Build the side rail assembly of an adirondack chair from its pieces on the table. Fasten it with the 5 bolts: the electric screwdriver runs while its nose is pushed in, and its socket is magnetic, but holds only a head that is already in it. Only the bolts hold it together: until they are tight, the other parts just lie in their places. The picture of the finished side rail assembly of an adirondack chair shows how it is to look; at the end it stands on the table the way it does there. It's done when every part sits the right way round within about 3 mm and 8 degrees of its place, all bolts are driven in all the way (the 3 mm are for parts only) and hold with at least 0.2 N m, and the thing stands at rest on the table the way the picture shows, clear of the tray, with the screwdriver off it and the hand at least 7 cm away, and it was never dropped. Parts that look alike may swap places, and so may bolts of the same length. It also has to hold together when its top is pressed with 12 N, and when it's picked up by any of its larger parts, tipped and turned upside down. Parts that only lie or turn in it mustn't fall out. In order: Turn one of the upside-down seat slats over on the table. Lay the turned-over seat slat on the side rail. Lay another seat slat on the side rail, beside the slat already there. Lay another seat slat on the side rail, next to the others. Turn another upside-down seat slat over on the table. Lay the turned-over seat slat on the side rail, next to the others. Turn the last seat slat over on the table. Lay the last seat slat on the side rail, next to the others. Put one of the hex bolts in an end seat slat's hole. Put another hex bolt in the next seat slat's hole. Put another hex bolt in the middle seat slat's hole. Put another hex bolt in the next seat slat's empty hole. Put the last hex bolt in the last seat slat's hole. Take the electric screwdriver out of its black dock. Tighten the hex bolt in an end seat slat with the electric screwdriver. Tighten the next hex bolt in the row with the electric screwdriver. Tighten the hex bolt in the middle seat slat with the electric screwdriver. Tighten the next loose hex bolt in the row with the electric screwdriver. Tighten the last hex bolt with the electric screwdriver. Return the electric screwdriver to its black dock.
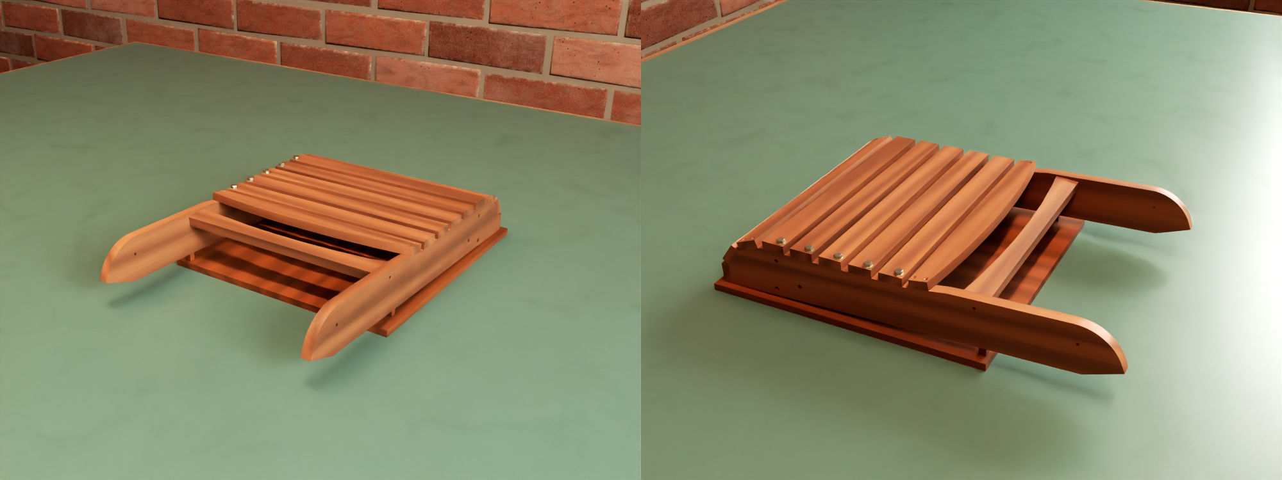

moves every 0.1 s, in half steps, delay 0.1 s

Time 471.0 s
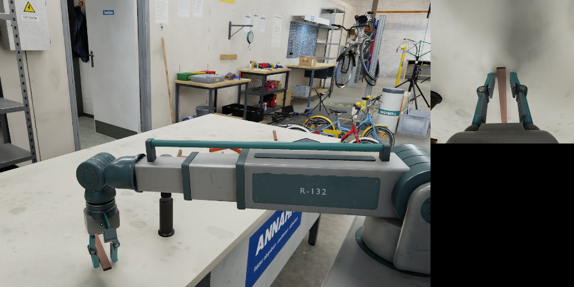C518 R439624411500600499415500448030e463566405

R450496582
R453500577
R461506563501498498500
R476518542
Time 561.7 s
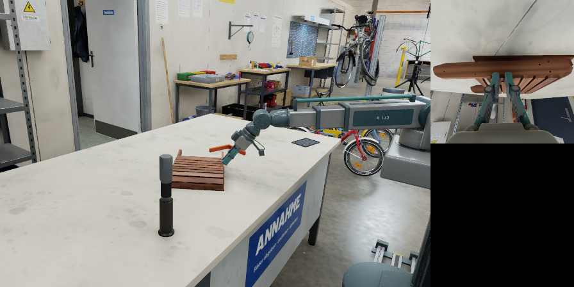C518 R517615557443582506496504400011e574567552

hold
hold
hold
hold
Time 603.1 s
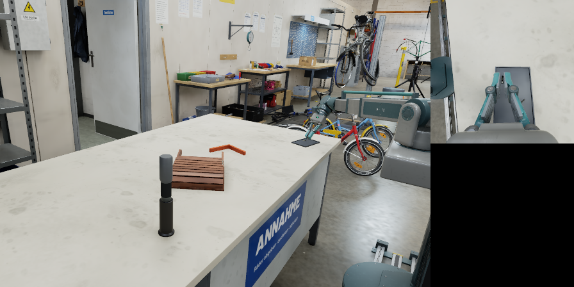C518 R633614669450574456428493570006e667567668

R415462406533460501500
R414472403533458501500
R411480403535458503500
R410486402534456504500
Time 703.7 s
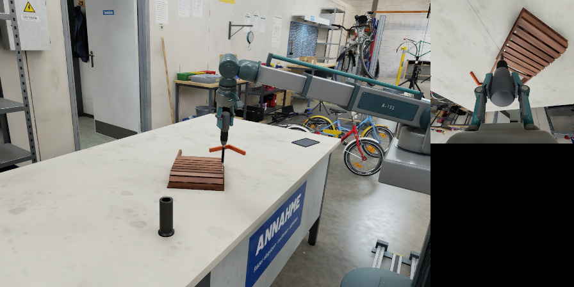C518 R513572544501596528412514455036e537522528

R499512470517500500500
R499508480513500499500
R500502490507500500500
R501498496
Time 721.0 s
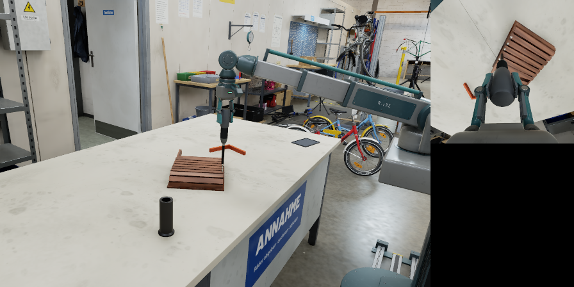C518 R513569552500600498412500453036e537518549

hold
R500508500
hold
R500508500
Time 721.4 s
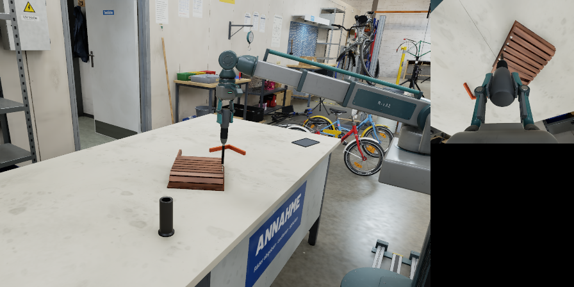C518 R513570552500600498412500453036e537518549

hold
R500508500
hold
R500508500
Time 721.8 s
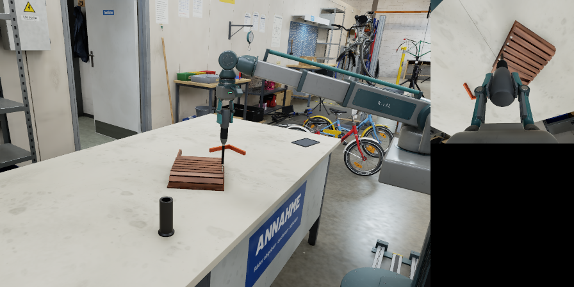C518 R513570552500600498412500453036e537519549

hold
hold
R500508500
hold
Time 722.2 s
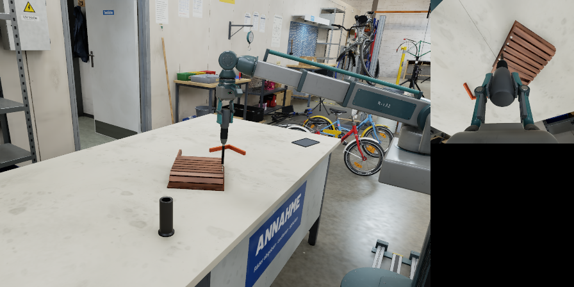C518 R513570552500600498412500453036e537519549

R500508500
hold
R500508500
hold
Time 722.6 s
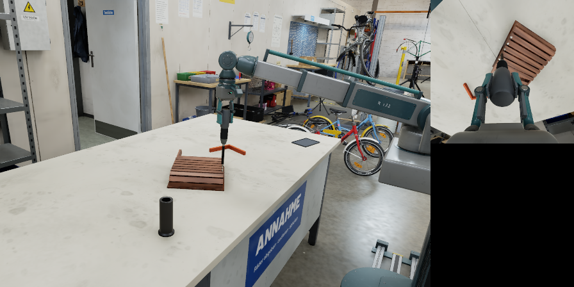C518 R513570552500600498412500453036e537519549

R500508500
hold
R500508500
hold
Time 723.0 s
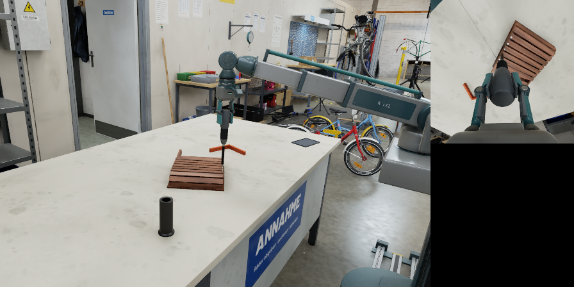C518 R513570552500600498412500453036e537519549

R500508500
hold
R500508500
hold
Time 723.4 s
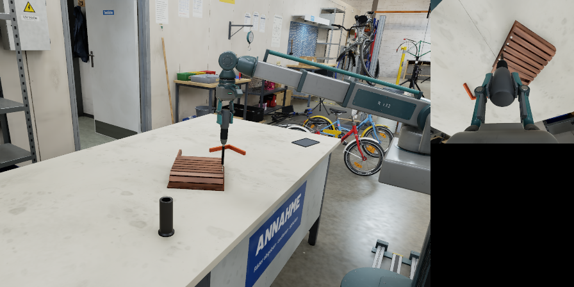C518 R513570552500600498412500453036e537519549

hold
R500508500
hold
R500508500
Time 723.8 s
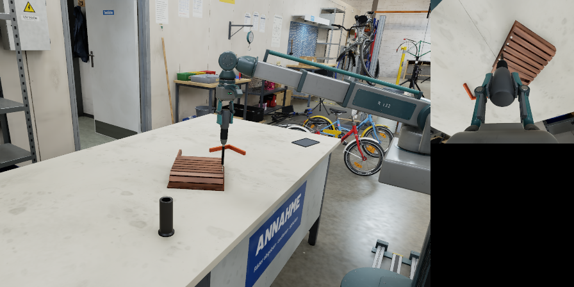C518 R513570552500600498412500453036e537519549

hold
R500508500
hold
hold
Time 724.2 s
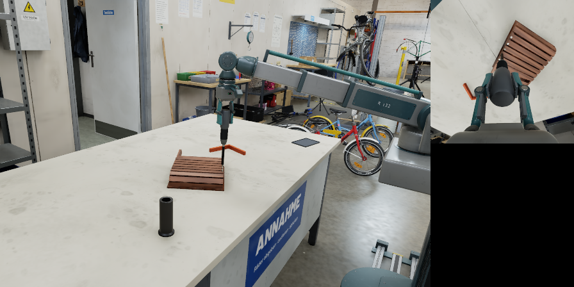C518 R513571552500600498412500453036e537519549

R500508500
hold
R500506500
R500502500
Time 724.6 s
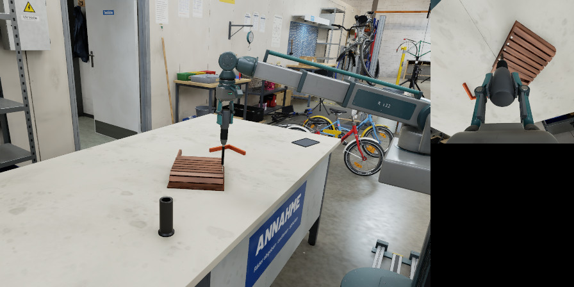C518 R513571552500600498412500452036e537519549

R500498500
R500496500
R500496500
hold
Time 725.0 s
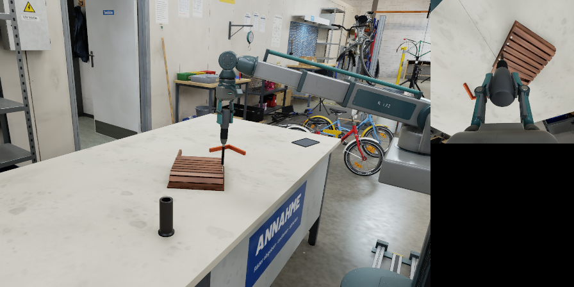C518 R513570552500600498412500453036e537519549

hold
hold
hold
hold
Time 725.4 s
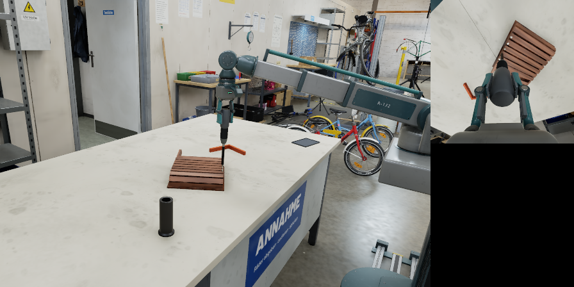C518 R513570552500600498412500453036e537518549

hold
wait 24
R500500497503500500500
R500500493506500499500
R500500483510500500500
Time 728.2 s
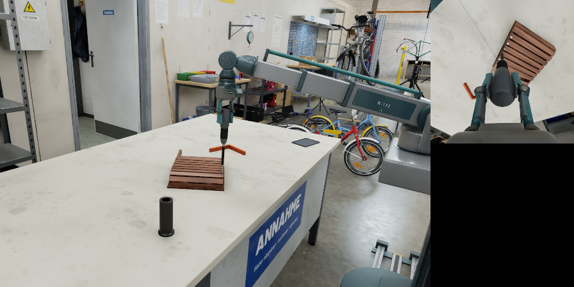C518 R513570551501600499412500452036e537518548

R500500473517500500500
R499502463522500501500
R498502457526500501500
R499504453527500500500
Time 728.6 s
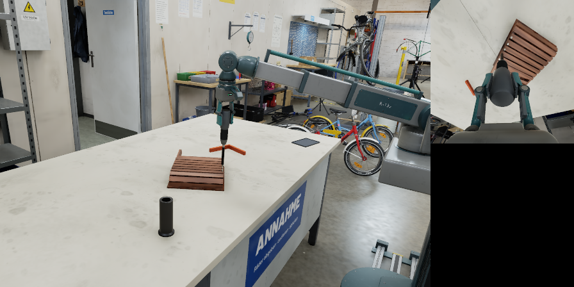C518 R513570546501599511412506453036e537519538

R498506450530500499500
R498510450530500499500
R500510451530500499500
R501512457527500500500
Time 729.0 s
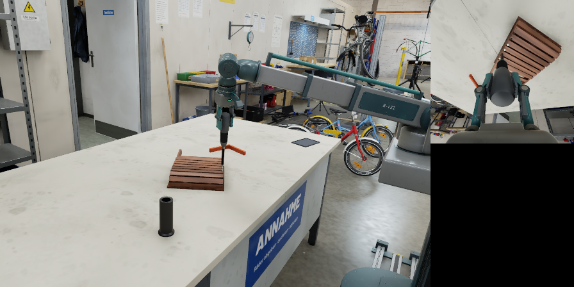C518 R512572538501596528412514455036e536522523

R500512461524500500500
R500510468519500501500
R501508478514500500500
R499502487
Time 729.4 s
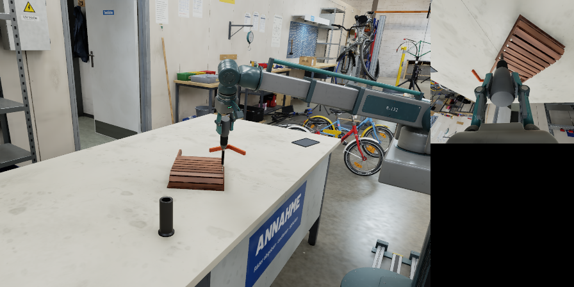C518 R512574532501592540412520457036e537526512

R500496493
R500492497
R501488498
hold
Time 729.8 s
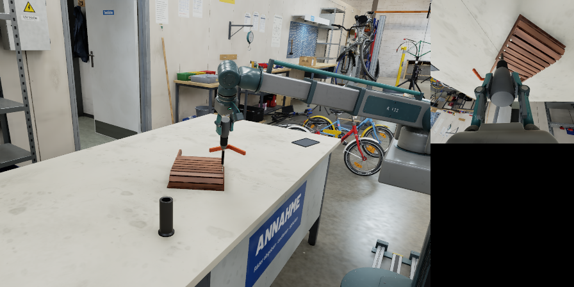C518 R512573531501591541412520457036e536526511

hold
hold
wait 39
R500492500500496497500
R500482500495486494500
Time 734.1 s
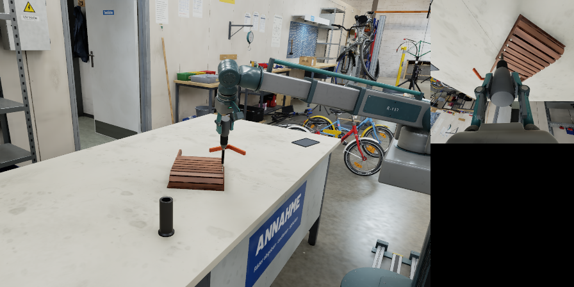C518 R512572531501591541412520457036e537525511

R500476500490478490500
R502478501486470488500
R502484501486468488500
R500488503486466488500
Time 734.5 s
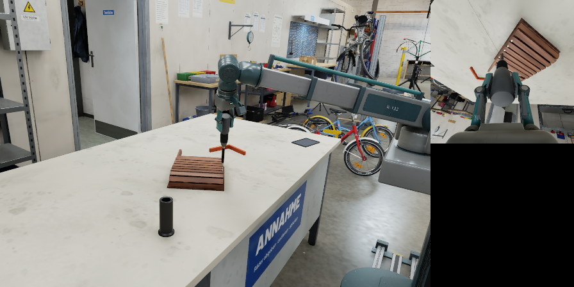C518 R512569531501594535420522445036e537521514

R500490503486466488500
R500494503488468489500
R499498502491476491500
R500504500
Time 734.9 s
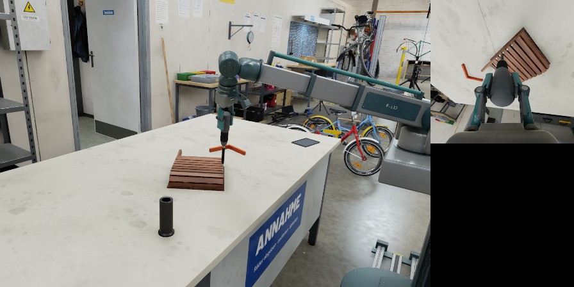C518 R512568532501596528433522429036e537519518

R500506500498494499500
R500506500
R500504500
R499502502
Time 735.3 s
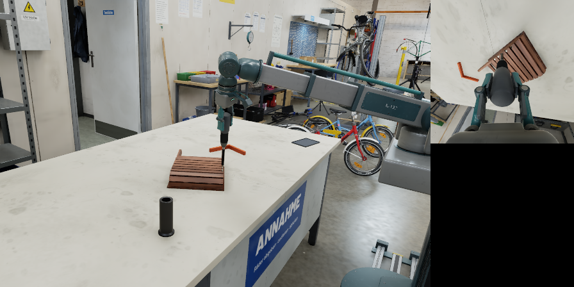C518 R512570532501596527436521426036e537520518

R501500506498500499500
R501496513496500499500
R501494523490500500500
R500492534483500500500
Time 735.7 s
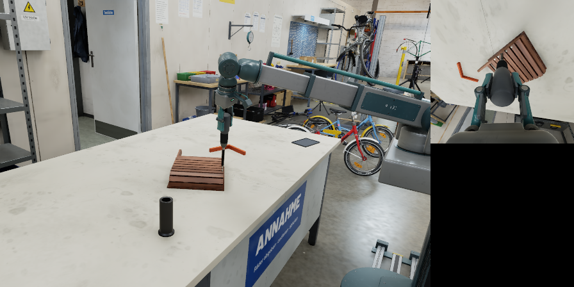C518 R512570533502597525436520426036e537520521

R500492542477500501500
R499494546476500500500
R501496544476500500500
R500498542477500501500
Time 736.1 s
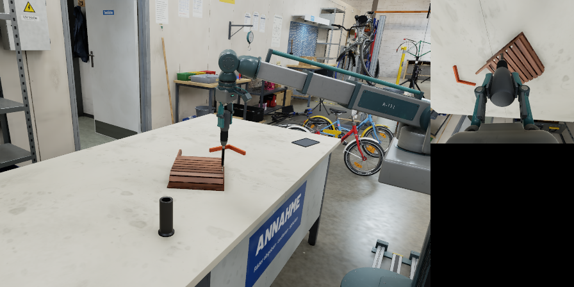C518 R512568540501599511436510424036e537517534

R500500534480500501500
R500502527486500500500
R501502516492506501500
R501502506497518500500
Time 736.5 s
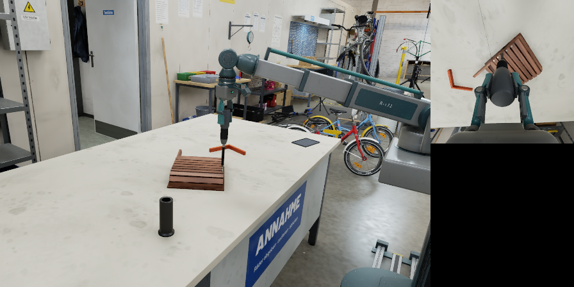C518 R512568545501600500436501423036e537517544

R502502501499532502500
R502502501500540500500
R500502503500542500500
R500502503500540500500
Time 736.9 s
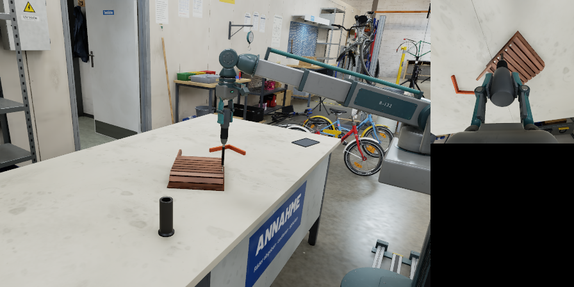C518 R513568546500600499426500433036e537517544

R499502502500534500500
R499502502500526500500
R498502499500516500500
hold
